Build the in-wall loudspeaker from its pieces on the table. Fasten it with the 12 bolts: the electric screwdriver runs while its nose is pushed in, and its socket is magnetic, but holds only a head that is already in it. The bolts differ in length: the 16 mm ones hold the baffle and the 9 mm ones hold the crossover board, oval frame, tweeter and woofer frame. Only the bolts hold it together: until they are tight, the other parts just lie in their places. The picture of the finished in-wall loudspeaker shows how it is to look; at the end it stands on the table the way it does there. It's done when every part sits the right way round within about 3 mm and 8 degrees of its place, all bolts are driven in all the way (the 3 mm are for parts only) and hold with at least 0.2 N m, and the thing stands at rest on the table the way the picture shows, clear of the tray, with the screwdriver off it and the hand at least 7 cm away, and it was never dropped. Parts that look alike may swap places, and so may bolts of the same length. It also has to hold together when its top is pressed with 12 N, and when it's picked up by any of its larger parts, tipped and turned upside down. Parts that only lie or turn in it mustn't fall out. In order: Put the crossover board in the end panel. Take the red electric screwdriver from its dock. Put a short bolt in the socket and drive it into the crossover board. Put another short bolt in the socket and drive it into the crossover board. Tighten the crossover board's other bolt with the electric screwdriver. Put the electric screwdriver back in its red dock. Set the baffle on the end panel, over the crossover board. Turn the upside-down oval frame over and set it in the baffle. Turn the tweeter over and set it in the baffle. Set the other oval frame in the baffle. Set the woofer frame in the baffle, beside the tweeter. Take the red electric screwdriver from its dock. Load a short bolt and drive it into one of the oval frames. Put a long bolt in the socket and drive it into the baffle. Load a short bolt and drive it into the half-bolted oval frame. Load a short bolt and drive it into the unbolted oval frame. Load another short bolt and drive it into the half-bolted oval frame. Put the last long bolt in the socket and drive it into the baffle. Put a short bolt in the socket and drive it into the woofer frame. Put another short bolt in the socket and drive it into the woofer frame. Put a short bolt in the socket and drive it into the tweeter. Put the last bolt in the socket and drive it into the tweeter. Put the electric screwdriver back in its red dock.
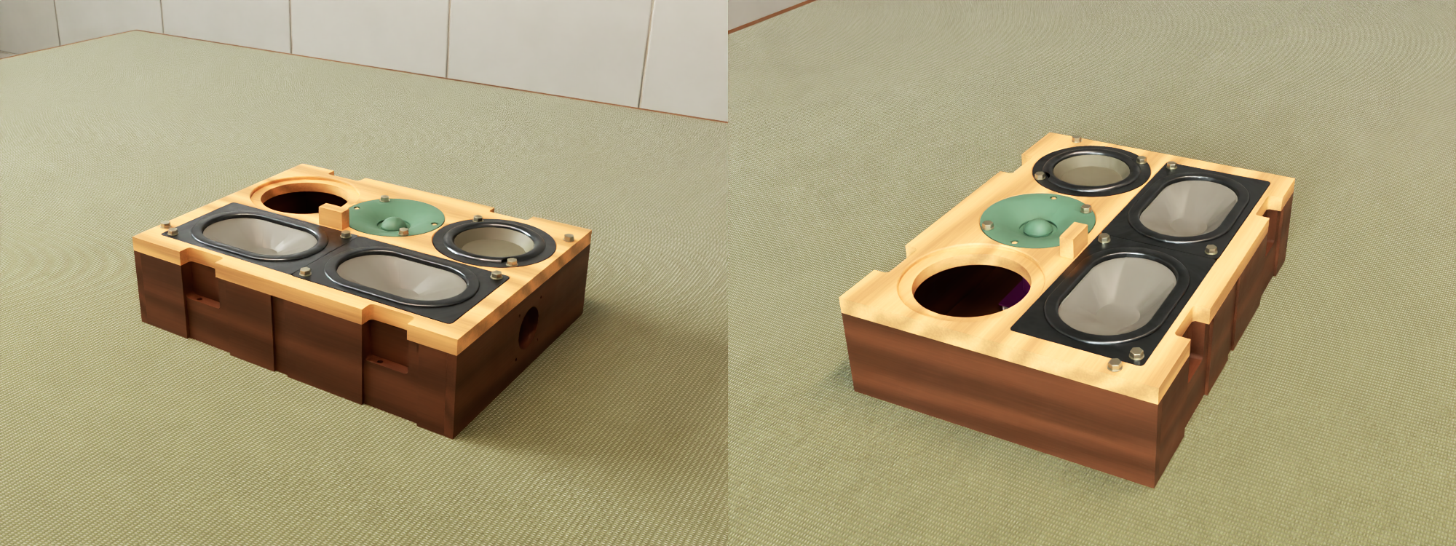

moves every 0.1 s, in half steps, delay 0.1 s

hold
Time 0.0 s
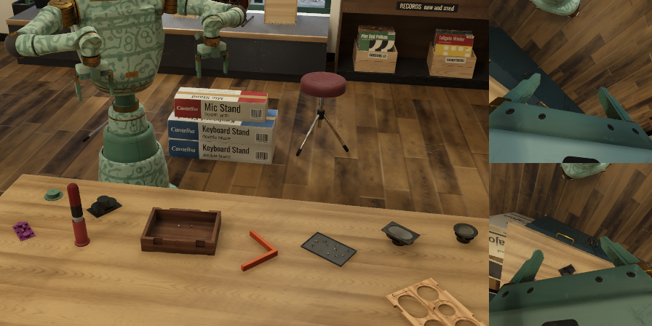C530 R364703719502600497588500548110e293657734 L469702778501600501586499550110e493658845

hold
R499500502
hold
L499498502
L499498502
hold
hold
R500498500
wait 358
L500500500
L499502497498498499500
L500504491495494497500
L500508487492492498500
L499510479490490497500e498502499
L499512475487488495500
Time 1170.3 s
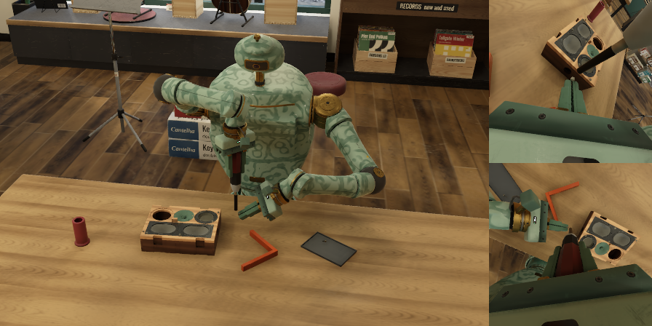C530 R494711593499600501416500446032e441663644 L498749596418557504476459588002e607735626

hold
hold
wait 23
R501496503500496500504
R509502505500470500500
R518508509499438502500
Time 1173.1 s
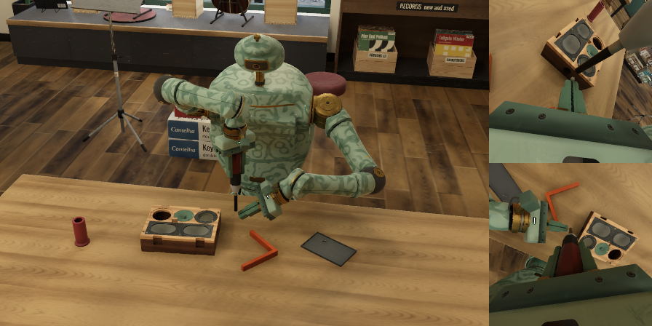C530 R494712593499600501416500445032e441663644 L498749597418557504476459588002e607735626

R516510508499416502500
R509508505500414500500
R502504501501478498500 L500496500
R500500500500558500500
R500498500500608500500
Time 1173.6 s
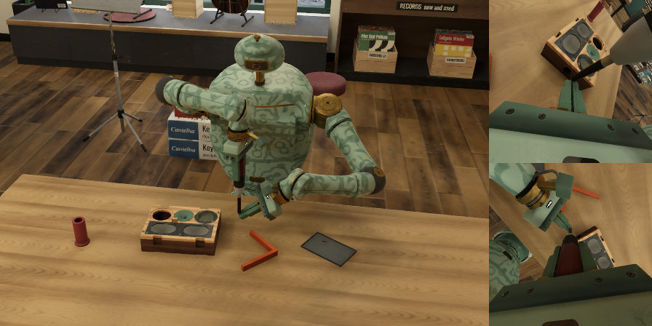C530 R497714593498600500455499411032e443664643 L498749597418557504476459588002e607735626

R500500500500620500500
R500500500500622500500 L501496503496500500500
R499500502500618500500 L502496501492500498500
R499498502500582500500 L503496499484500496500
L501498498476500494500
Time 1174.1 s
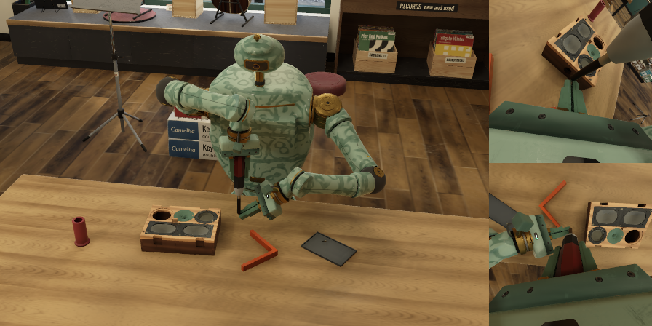C530 R496714594500600501400500500032e443664643 L498749596419558502475463589002e607734625

R500500500500468500500 L502498496470500493500
R502500501500414500500 L502498496468500492500
R503498504498386499500 L502498496468500492500
R503498504498380499500 L499496497470500493500
R503498504501378498500 L501496498478500495500
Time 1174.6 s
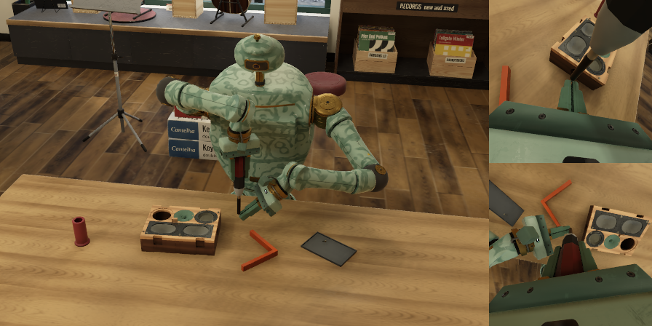C530 R496714593498600501409499459032e444664643 L498750595423562487473487595002e608732625

R501498503501382498500 L500498500488500496500
R501498503498418499500 L502498501
R500496504500468500500
R501496503500532500500
R501496503500584500500 L500498500
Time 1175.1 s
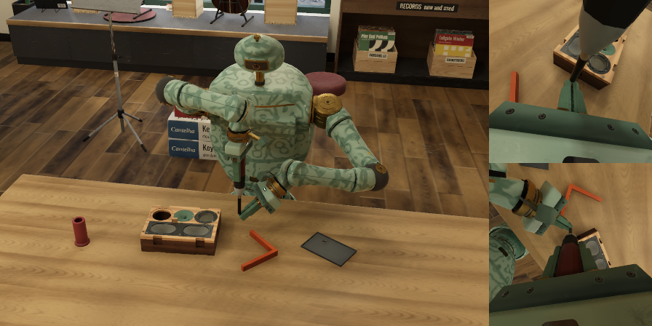C530 R497715593498600500466499406032e443664643 L498750595424562481473498596002e608731625

R499498502501614498500
R499498502501622498500
R499498502500622500500
R499498502502618501500
R499496502500582500500
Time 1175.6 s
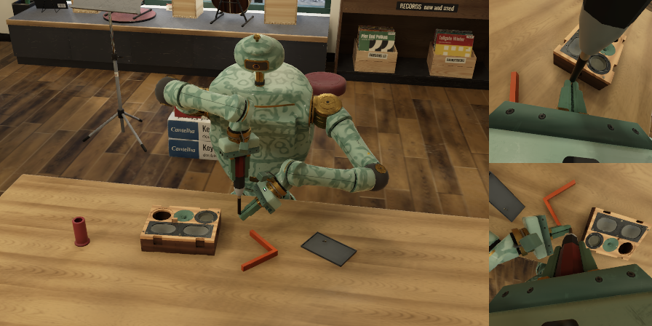C530 R496715594500600501404500472032e443664643 L498750595424562481473497596002e608731625

R499498502500536500500
hold
hold
hold
hold
R501496503499500502490
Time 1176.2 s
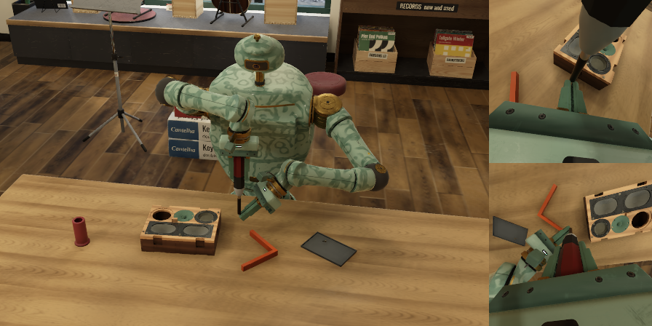C530 R496715594500600501400500508032e443664643 L498750595424562481473497596002e608731625

R501494503
hold
hold
hold
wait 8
L501500503498500499515
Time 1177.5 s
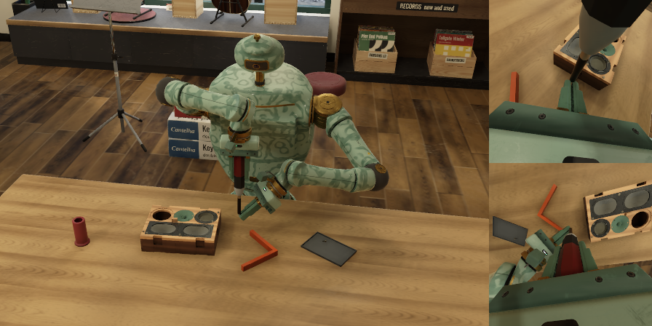C530 R496714594500600501400500508032e443664643 L498749595424562481473497596002e608731625

L501500503498500499508
L499500502500500500495
L499498502500500500495
hold
hold
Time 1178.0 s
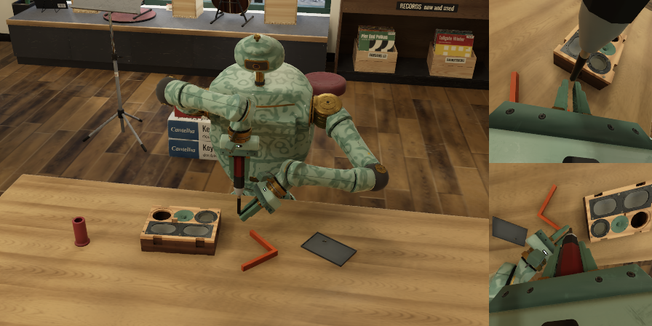C530 R496714594500600501400499508032e443664643 L498750595424562480473498596010e608731625

hold
hold
hold
hold
hold
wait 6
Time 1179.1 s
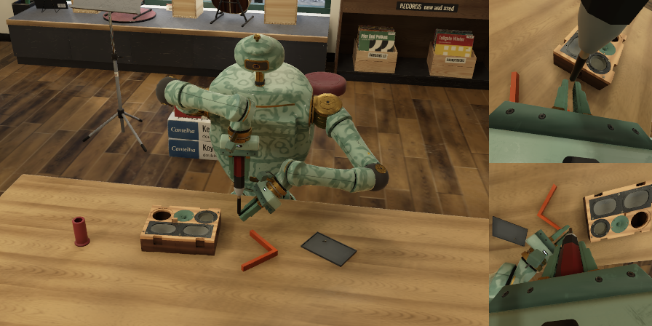C530 R496714594500600501400499508032e443664643 L498750595424562480473498596010e608731625

hold
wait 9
L502498501
R499494502 L504498502
R499492502 L508498502503500499500
R499488502 L519500503507496499500
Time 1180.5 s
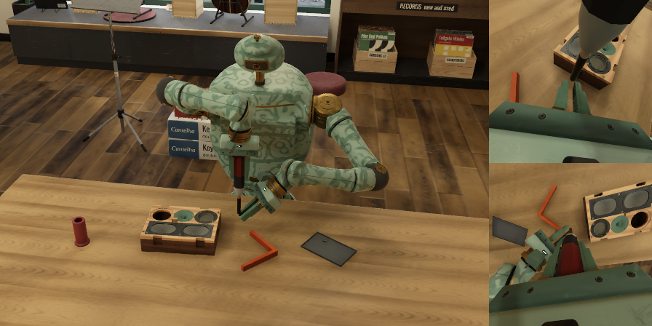C530 R496714594500600501400499508032e443664643 L498750595424562480473498596010e609731625

R496486503 L530504502517486498500
R489488503500498500500 L546510503537470494500
R478490507 L558514501552456491500
R466492509 L567514501560442488500
R454494510 L572516501565434486503
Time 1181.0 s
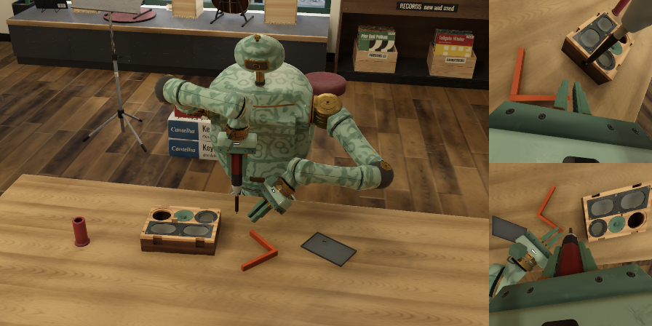C530 R494712595500600501400500507032e442663644 L508751595431570482455477586010e613730627

R441498510 L574516500564428485500
R431500512 L575516498560424484495
R428500513 L574514500557420482500
R428498513 L574512500553418480500
R431500512 L577512499547416479500
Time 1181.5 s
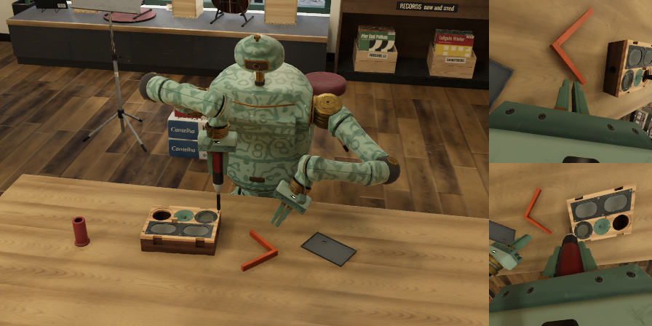C530 R478713597500600501400500507032e428663648 L526756593451586487414454521007e618726629

R435502514 L577514499541414476500
R436510515 L575514498537412476500
R442516513 L573512497533410474500
R452522509 L575512498529408474500
R466522509 L575512498523412473500
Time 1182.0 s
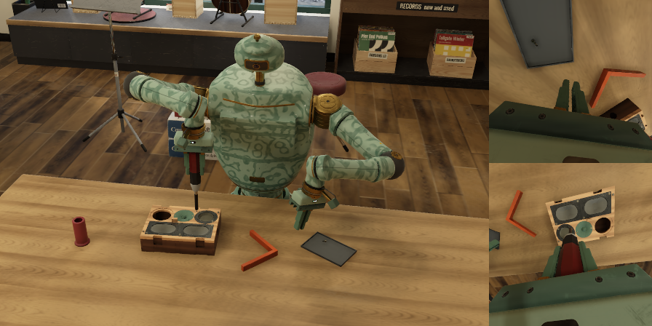C530 R460716600500600501400500507032e413666656 L548760592480598494428481433007e622722630

R478522507 L566512498515422474500
R487518504 L553512498511438479500
R495514502 L532512499505462487500
R501508503 L516510499502482492500
L505508503
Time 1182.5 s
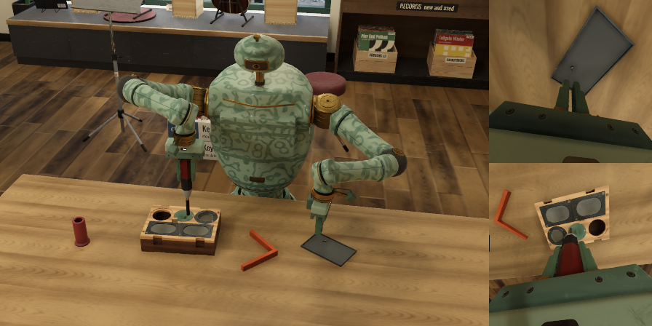C530 R456722601500600501400500507032e410668657 L562764591499600499472498404007e623720630

R501498503 L502504501
hold
hold
hold
hold
hold
